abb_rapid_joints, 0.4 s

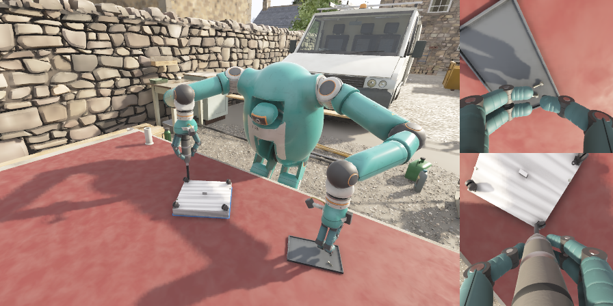R joints 79 49 -47 101 77 -105 86, 492 -149 914, 2 -1 -100, 92 -38 2, 24, tips 0 -21 145, 12 21 146, -12 20 146. L joints 49 73 -39 93 -108 85 -159, 475 425 787, 1 7 -100, -99 12 0, 8, tips 0 13 129, 12 -12 131, -12 -12 131. Torso joints 446. Base. Camera 1048 486 1312, -72 -55 -43, -61 79 2
T_ROB_R: MoveAbsJ [78.8,48.6,-46.7,101.0,76.8,-105.4,85.5], vmax, fine, tool0;
T_ROB_R: g_MoveTo 24.1;
T_ROB_R: Set_thumb [0.0,-20.9,145.1];
T_ROB_R: Set_index [11.5,20.8,146.4];
T_ROB_R: Set_middle [-11.5,19.9,146.3];
T_ROB_L: MoveAbsJ [49.2,72.6,-38.6,92.7,-107.6,84.7,-159.1], vmax, fine, tool0;
T_ROB_L: g_MoveTo 8.1;
T_ROB_L: Set_thumb [0.0,12.9,129.1];
T_ROB_L: Set_index [11.5,-12.1,130.6];
T_ROB_L: Set_middle [-11.5,-12.4,130.7];
Set_torso [445.8];
Set_base [0.0,0.0,0.0];

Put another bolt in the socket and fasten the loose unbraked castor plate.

T_ROB_R: MoveAbsJ [78.7,48.5,-47.0,100.9,76.6,-105.3,85.5], vmax, fine, tool0;
T_ROB_R: g_MoveTo 9.5;
T_ROB_R: Set_thumb [0.0,0.2,135.6];
T_ROB_R: Set_index [11.5,2.0,139.1];
T_ROB_R: Set_middle [-11.5,4.2,139.5];
T_ROB_L: g_MoveTo 8.0;
T_ROB_L: Set_thumb [0.0,12.3,129.2];
T_ROB_L: Set_index [11.5,-11.9,130.5];
T_ROB_L: Set_middle [-11.5,-11.9,130.6];
